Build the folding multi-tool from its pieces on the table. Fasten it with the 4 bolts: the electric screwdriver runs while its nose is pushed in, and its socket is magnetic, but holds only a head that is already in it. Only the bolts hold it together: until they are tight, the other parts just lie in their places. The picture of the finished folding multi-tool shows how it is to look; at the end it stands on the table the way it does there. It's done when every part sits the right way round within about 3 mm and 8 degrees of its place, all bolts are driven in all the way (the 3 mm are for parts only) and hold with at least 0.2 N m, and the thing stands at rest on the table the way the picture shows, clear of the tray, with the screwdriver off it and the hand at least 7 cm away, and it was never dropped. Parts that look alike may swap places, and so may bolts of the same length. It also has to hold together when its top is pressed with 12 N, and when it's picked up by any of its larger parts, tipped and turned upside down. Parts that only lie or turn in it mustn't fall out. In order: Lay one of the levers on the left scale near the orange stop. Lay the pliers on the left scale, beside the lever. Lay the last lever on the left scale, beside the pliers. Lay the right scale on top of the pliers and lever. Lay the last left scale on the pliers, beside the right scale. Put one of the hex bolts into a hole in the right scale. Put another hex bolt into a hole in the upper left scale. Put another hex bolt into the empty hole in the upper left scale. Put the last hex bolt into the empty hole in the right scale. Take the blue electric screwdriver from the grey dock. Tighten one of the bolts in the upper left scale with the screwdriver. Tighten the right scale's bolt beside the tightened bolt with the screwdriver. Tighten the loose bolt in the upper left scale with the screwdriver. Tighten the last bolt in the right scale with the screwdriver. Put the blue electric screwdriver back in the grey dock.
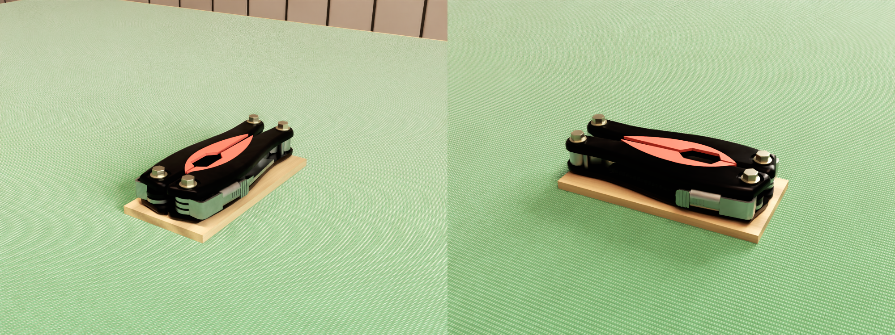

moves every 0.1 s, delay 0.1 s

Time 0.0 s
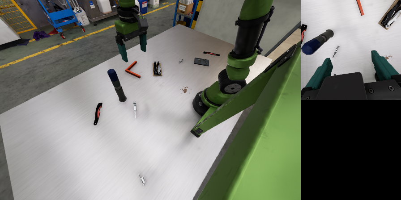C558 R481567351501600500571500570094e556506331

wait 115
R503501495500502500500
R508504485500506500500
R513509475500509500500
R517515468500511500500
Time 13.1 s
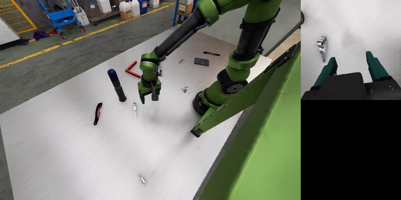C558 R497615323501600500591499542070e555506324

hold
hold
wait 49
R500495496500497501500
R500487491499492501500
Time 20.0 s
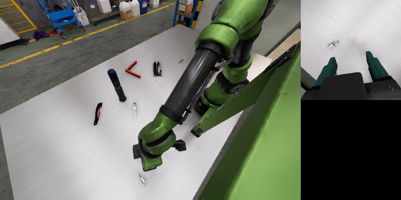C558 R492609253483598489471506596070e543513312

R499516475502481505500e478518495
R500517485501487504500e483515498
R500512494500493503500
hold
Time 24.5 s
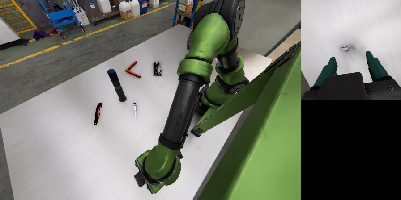C558 R492617241479597486443500582070e532522310

R495501494503501495500
R491503489506503490500e480524489
R489509486508504487500e472537483
R489514485508504487488e473543479
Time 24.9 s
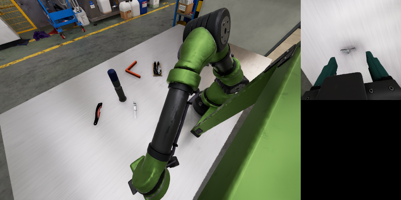C558 R488619237491599494446500584070e525531305

R492517489506503491500e480536484
R496516496503502495500
R498510499501501498500e493513498
hold
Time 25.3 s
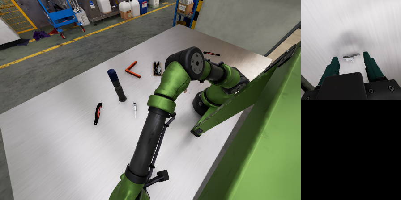C558 R486625234501600500449500586058e518543300

hold
hold
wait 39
R500502500
R500504500501500500500
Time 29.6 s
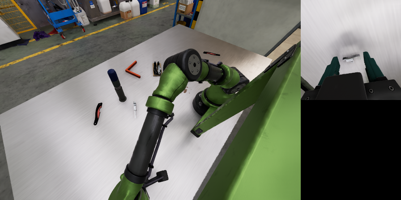C558 R486625234500600500449500586058e518543301

R500508500e496508500
R500510499
R500512500e494511502
R500510500
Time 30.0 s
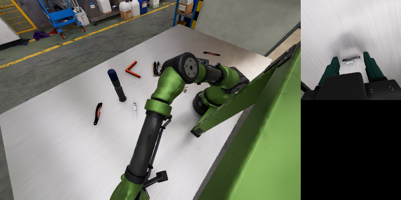C558 R486628234500600501449499586058e516546300

R501508501e495509503
R501506500
R500504500
R500502500
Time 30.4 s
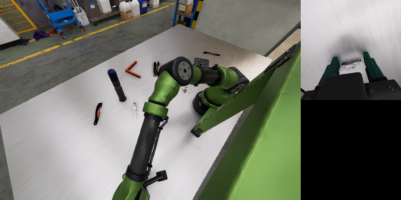C558 R486632234501600501449500586058e515549301

hold
R500500500
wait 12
R499500499
R499500499500500500460
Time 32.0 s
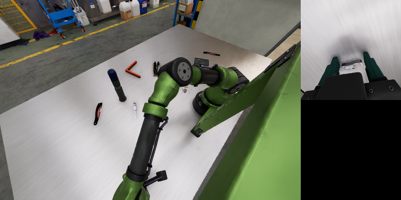C558 R486632234500600501449500586058e515549301

R500500499500500500460
R500500500500500500460
hold
R500500500500500500460
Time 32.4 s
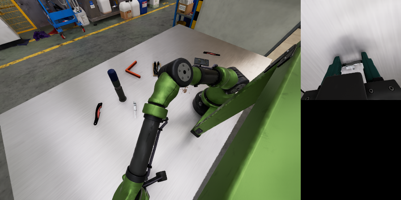C558 R486632234500600501449500586047e515549301

R500500500500500500490
R500500500500500500490
R500500500500500500490
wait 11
R500496502500502500500
R501489506500506500500e500494508
R503483513500512500500
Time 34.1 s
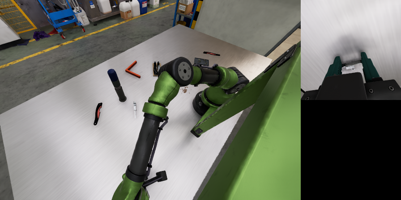C558 R486630235500600501453500588047e515548302

R505482523500520500500
R507484532500527500500
R509487539500530499500
R510489543500531499500e510477538
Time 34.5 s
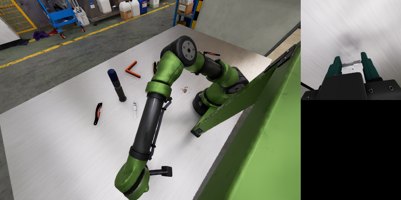C558 R489623248500600500487500599047e518538314

R511490545500531500500
R511491547500531500500
R510493548501531500500
R510495549501531499500e522480533
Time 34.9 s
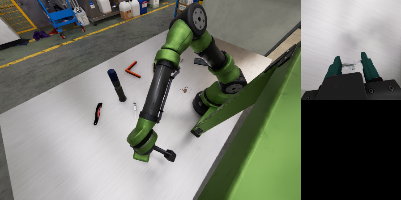C558 R494619268500600500533500594047e525528330

R510495549500531499500
R510495550500531500500
R510495549500530500500
R510496549500530499500e531483522
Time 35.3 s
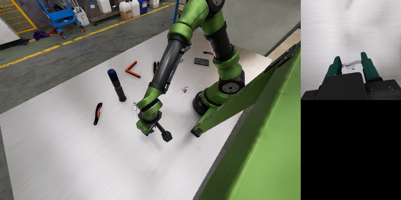C558 R498617287500600500568500574047e534521340

R511497550501530499500
R512499550501530500500
R512500550500530500500e533487512
R512500551500530500500
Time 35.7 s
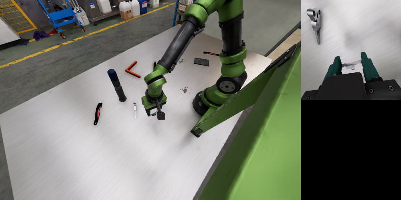C558 R503616311500600499595500531047e552512349

R512499551500530500500
R511499551501530499500e528492504
R511500549501530499500
R511501548500530500500
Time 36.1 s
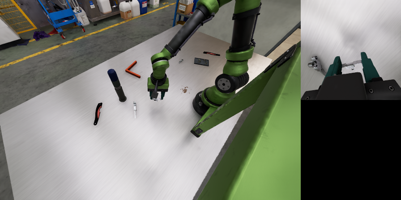C558 R508616332500600499599500486047e564509351

R510501549500530500500
R510502549500531500500
R509502549501531500500e510501507
R509502549501531500500
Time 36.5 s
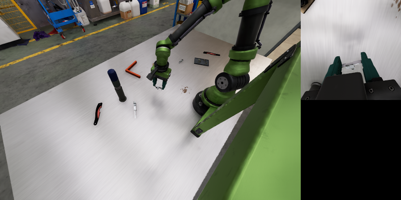C558 R513617353500600499583500444047e571508352

R510503548500531499500
R511504547500530500500
R511505546501530500500
R510505544501531500500
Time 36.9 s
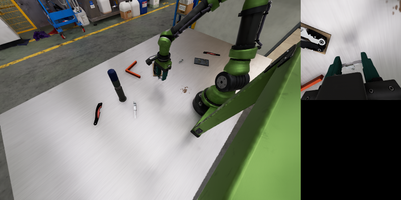C558 R517618371500600499554499416047e572509356

R510506541500531500500
R509508536500530500500e501508515
R507508530501527500500
R505508522501522499500
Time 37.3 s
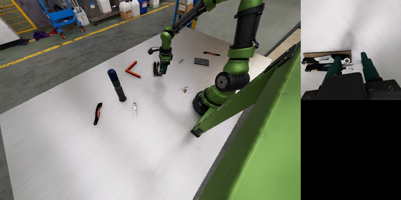C558 R521622389499600499506499400047e573513363

R503507513500517500500
R501505507500511500500
R501503503
hold
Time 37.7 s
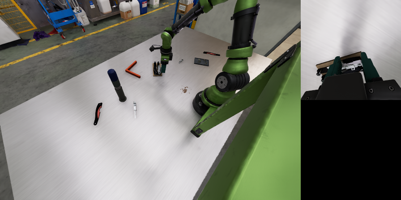C558 R522624393500600499489499401047e571514365

hold
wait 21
R500500500500500501500
R501503500500500507500
R502505500500500512500
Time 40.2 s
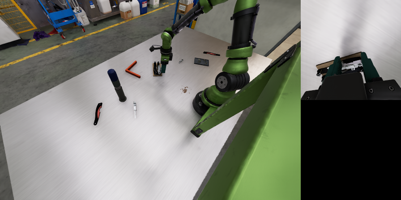C558 R522624393498600499489499401047e573514365

R502505500500499510500
R501504500500499505500
hold
R499501500
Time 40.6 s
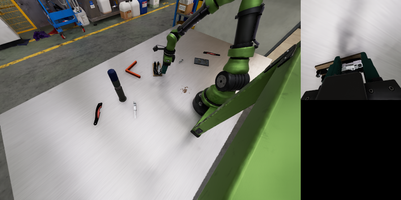C558 R522626393487599499490498401047e577514365

R498501500
R498501499
R499501500500501498500
R499500500500500496500
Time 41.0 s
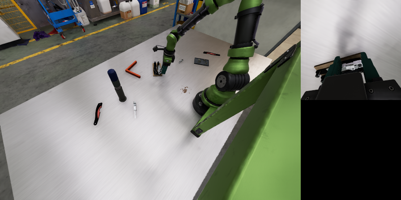C558 R522626393487599499490498401047e576514365

R500499500500500492500
R501499500501500491500
R501500500501500494500
hold
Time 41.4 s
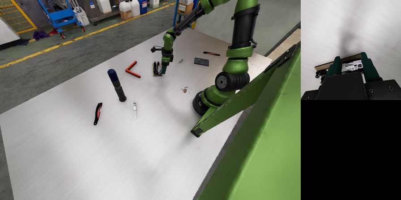C558 R522626393497600500489500401047e571514365

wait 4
R501501500
R501503500499500499500
R501505500e501504506
R500505500
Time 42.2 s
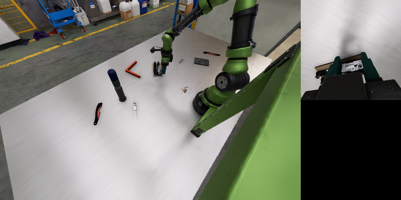C558 R522627393498600500490499401047e571515366

R500504500
R500504500
R500503500
R500502500
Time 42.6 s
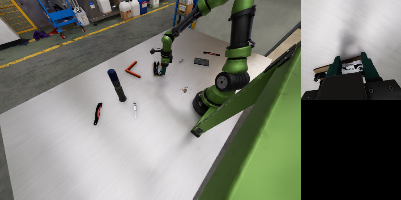C558 R522629393499600499489499401047e571516367

hold
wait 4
R500501500500500500515
R500501500500500500506
hold
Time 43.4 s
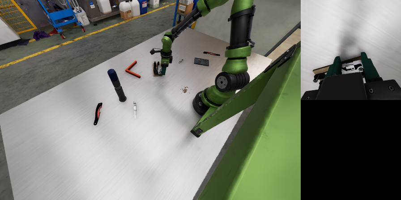C558 R522629393499600499489499401050e571516367

hold
hold
hold
hold
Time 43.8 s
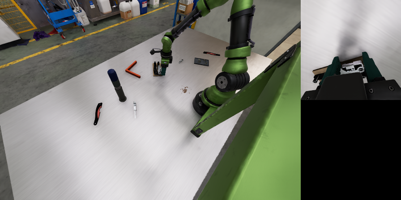C558 R522629393499600499489499401053e570516368

R500497500
R500494500
R500487500
R500481500
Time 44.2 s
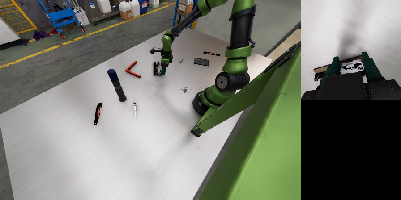C558 R522626393499600499489499401053e571515366

R500484500
R500493499
hold
hold
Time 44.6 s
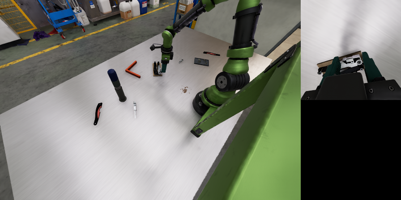C558 R522622393499600499489499401053e572513363

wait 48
R500497500500499500500
R497489496500496500500
R493481490501491500500
R486478480501483500500
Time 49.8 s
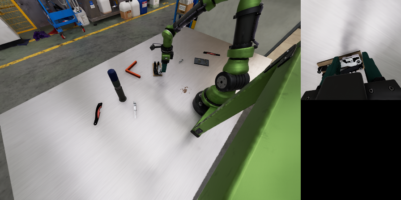C558 R521619392499600499494499400053e573511360

R480479471500476500479e500493486
R476483463500473500500
R474487459500473500500
R473491459500473500500
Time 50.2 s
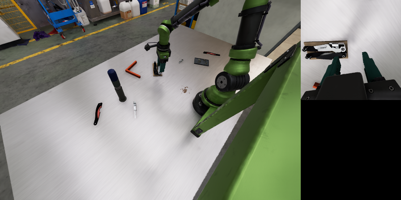C558 R513611378499600500529501404053e571508354

R472494461500473500500e488503501
R472497460500474500500
R472499459500474500500
R472500458500473500500
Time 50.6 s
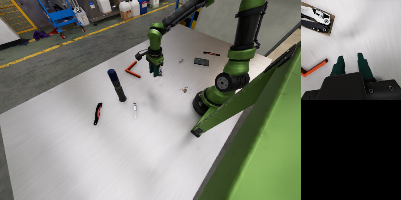C558 R501609361499600500564501423032e565510354

R471501457499473500500e475511506
R471503457500473500500
R472505459500473500500
R472507459500472500500
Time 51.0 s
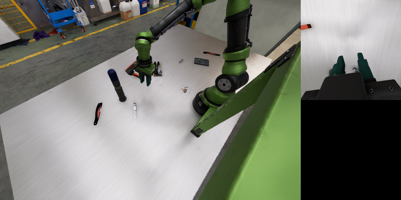C558 R488609343500600500589500455032e553515355

R473509460500472500500e467518500
R477512465500474500500
R482514472500477500500
R488515482500482501500
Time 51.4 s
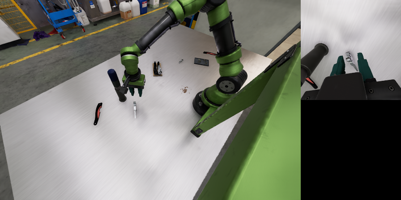C558 R478614327500600500600500493032e540523354

R494514490499488501500
R498508495499494500500
hold
hold
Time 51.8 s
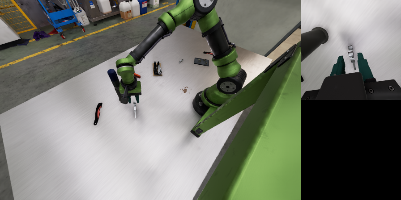C558 R475618323500600499600500509032e536525354

hold
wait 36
R500502500
R501505500500501500500
R501509500
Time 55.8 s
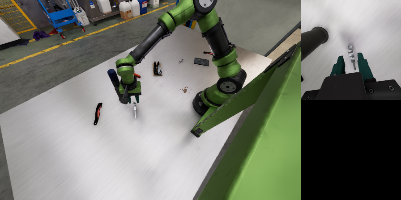C558 R475619323500600499600500508032e536525354

R500512500
R500512500
R501509500
R501506500
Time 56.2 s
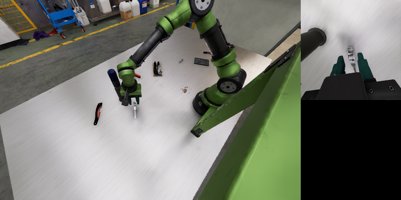C558 R476623323500600499600500508032e535527355

R500505500
R500503500
hold
hold
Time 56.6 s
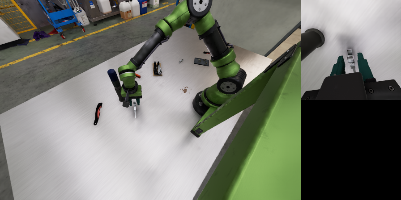C558 R476625323500600499600500508032e534528355

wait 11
R500500500500500500468
hold
hold
hold
hold
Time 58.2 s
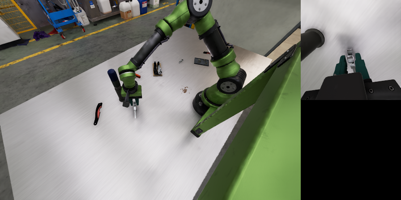C558 R476625323500600499600500508011e534528355

hold
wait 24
R500499501499499501500
R501493505496496504500e512497512
R502487510493491509500
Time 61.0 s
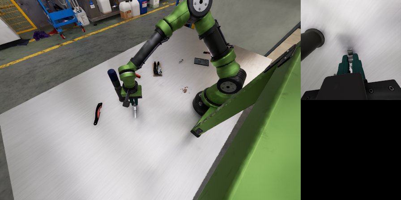C558 R476625323499600498600501509011e536527357

R504487518490487514500
R506491524488484518500
R508496527487483521500e549511549
R508499529488483523500
